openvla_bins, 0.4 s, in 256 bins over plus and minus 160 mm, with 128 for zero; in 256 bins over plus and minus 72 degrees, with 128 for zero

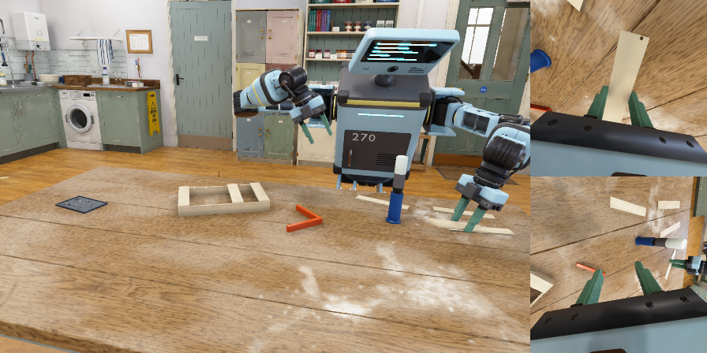R 185 -136 1177, 46 87 17, 86 -39 -34, 56. L 532 126 949, -30 89 35, 31 44 -84, 36. Base. Camera 491, 2 -95 -31

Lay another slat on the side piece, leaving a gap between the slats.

188 108 101 116 142 82 130 103 80 145 116 147 185 61 128 128 128
